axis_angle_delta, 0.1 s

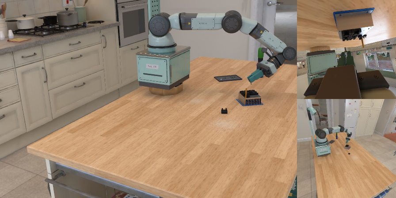R 472 52 112, -61 -63 -49, 72 -69 0, 6. Camera 955 -1665 642, -51 79 -34, 85 53 -4

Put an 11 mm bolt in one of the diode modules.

position: 0.8 -1.6 -0.7; rotation: -0.31 0.22 0.92 9.4; gripper: 0.0
